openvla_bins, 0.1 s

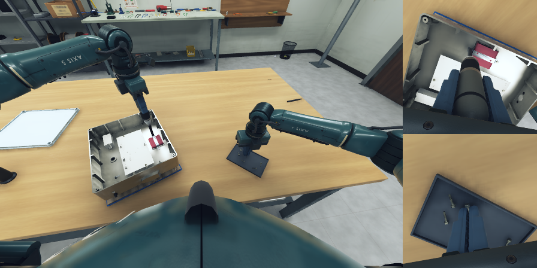R 190 77 612, 0 67 74, 99 -9 8, 2. L -214 -97 522, 1 66 75, 65 57 -51, 29. Base. Head 0 48. Camera 522, 0 -67 -74

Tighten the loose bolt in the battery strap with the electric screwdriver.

128 128 128 128 128 128 0 128 128 128 128 128 128 36 128 128 128 128 128
